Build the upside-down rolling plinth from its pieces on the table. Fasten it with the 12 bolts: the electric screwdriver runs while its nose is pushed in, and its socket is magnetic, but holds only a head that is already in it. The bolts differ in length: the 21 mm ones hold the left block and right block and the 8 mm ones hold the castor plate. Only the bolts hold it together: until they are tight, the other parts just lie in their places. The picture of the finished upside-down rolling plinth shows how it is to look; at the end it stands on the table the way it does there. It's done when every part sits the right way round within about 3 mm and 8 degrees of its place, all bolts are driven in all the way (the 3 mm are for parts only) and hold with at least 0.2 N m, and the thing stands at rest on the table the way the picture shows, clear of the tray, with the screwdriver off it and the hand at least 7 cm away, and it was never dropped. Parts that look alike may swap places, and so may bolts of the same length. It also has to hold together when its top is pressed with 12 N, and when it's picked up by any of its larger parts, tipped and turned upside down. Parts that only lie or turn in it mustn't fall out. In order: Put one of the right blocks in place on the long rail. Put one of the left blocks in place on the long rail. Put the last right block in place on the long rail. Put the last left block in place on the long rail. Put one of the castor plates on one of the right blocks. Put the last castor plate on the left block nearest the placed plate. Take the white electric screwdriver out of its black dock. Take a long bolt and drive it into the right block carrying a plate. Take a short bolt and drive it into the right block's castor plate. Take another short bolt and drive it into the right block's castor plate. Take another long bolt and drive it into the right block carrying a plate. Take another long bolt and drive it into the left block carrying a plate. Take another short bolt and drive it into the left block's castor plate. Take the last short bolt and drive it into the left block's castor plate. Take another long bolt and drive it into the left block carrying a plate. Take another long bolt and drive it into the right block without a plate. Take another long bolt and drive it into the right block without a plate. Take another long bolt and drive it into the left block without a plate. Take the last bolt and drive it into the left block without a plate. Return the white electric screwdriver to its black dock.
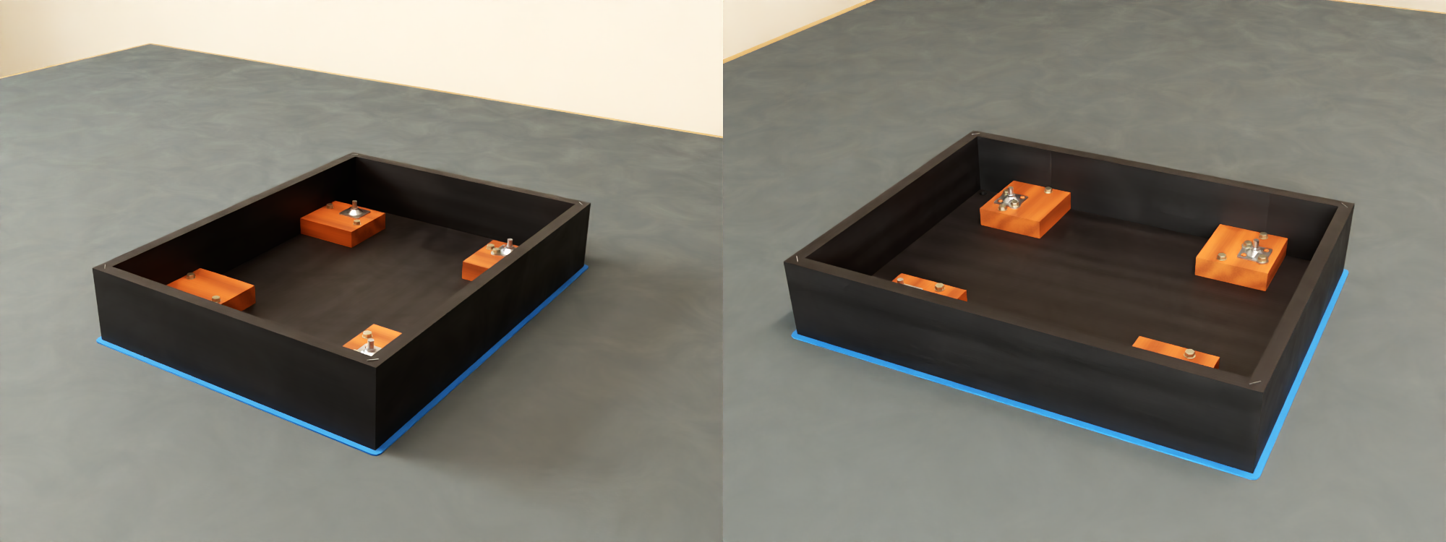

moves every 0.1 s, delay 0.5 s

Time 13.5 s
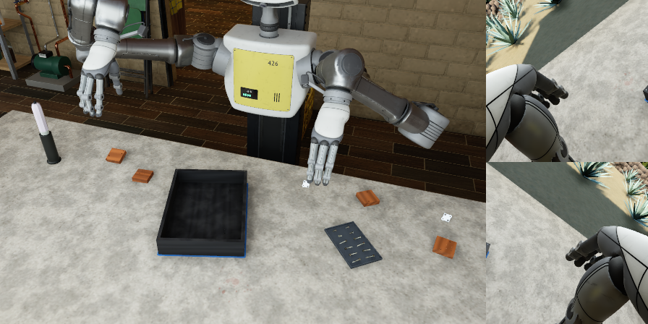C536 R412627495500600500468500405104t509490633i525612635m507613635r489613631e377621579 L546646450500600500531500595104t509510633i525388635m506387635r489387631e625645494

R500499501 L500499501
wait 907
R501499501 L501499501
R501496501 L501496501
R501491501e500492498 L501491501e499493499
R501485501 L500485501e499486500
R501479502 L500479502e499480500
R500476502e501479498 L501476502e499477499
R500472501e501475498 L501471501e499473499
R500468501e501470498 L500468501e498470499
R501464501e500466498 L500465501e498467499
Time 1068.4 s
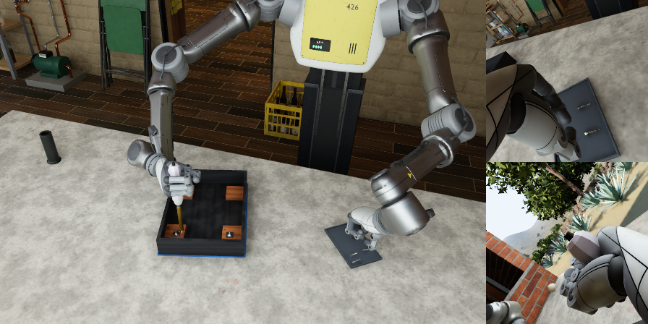C536 R476658450598495481481497402000t523566614i522545569m506543569r489540564e443629563 L581705438504600503545501411000t518460622i519438624m507453580r489457571e634641483

hold
hold
hold
hold
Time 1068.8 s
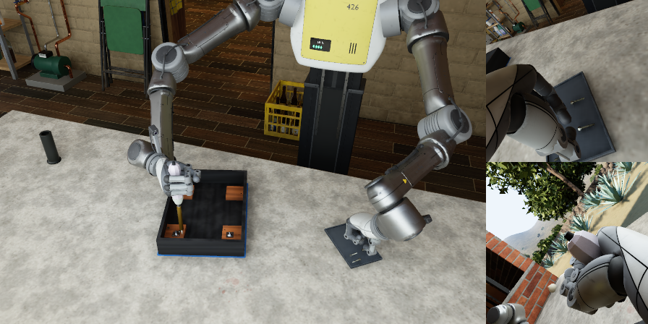C536 R476658451598495481481497402000t523566614i522545569m506543569r489540564e443629563 L581707438504600502545500411000t518460622i519438624m507453580r489457571e634641484

Rm500503497
hold
hold
hold
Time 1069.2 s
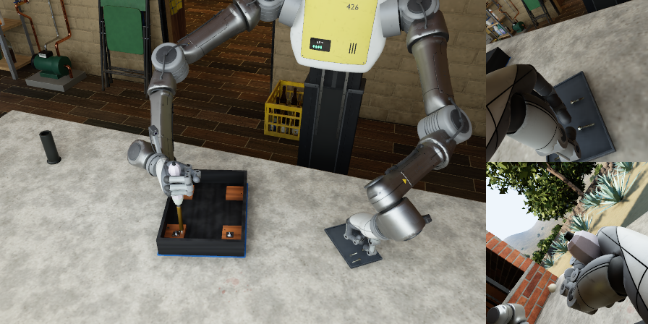C536 R476658450598495481481497402000t523566614i522545569m506544569r490540564e443629563 L581707438504600502545500411000t518460622i519438624m507453580r489457571e634641484

Rm501503497
hold
Rr499507494
Rm500503496
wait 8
Rr499507493
hold
hold
hold
hold
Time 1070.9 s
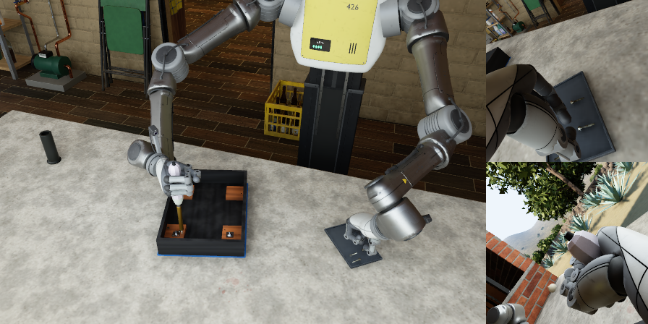C536 R476658450598495481481497402000t523566614i522545569m506543569r489540564e443629563 L581707438504600502545500411000t518460622i519438624m507453580r489457571e634641484

Rm499504497
hold
R501501501
R501503501
R502504501
R502503501m500503497
R501502501
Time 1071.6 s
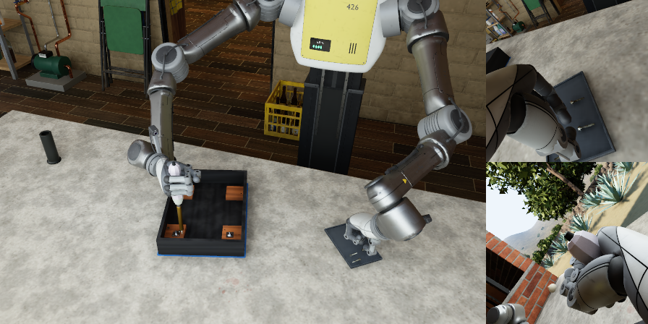C536 R476658450598495481481497402000t523566614i522545569m506544569r489540564e443629563 L581707438504600502545500411000t518460622i519438624m507453580r489457571e634641484

R501501501m501503497
R502502501r500507494
R502502501
R502502501
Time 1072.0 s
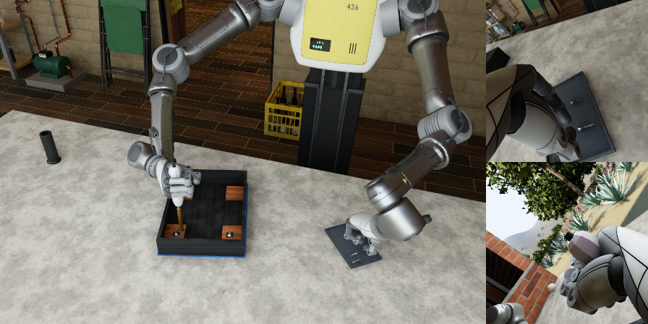C536 R476660450598495481481497402000t523566614i522545569m505544569r489540564e444631563 L581707438504600502545500411000t518460622i519438624m507453580r489457571e634641484

R503503501
hold
hold
Rm500503496
